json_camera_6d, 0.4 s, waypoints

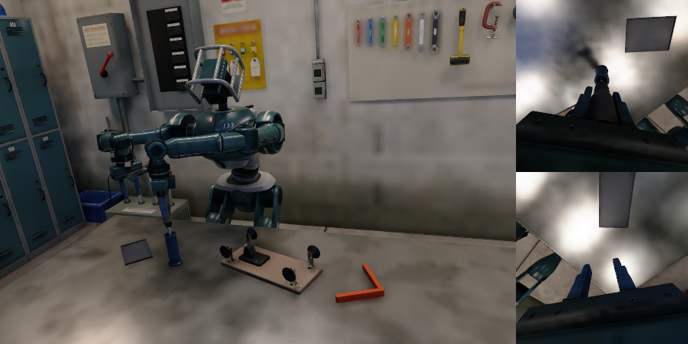R -484 84 1441, 10 94 32, -77 27 -58, 40. L -301 125 1218, 7 95 32, -16 -30 94, 35. Base. Camera 677, -10 -94 -32
{"right": {"position": [-0.484, 0.084, 1.441], "rotation": [0.634, 0.191, -0.749, -0.768, 0.275, -0.579], "gripper": 0.040}, "left": {"position": [-0.301, 0.125, 1.218], "rotation": [-0.985, 0.114, -0.133, -0.162, -0.303, 0.939], "gripper": 0.035}, "base": [0.000, 0.000, 0.000]}

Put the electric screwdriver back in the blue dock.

{"right": {"position": [-0.484, 0.084, 1.440], "rotation": [0.634, 0.191, -0.749, -0.768, 0.275, -0.579], "gripper": 0.040}, "left": {"position": [-0.300, 0.153, 1.229], "rotation": [-0.985, 0.113, -0.133, -0.162, -0.310, 0.937], "gripper": 0.000}, "base": [0.000, -0.001, 0.000]}
